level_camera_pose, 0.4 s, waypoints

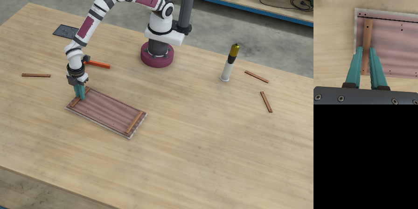R -246 992 901, 0 100 1, 89 0 -45, 14. Camera 1781, 7 75 66, 100 -9 0
R438748475500600501589500455014

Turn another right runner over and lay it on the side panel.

R438747475500600501589500454030
